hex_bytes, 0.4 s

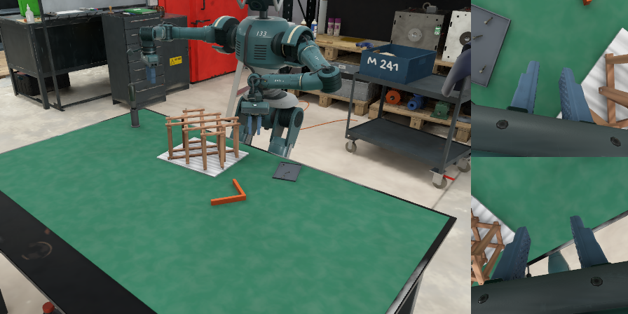R -394 541 1908, -1 100 0, -49 0 87, 46. L 82 661 1566, -4 89 -46, -99 4 16, 24. Base. Camera 821, 0 44 90, 100 -1 0

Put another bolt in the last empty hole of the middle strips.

8008008008008008009555F8508A75689AC59B7C84800800800
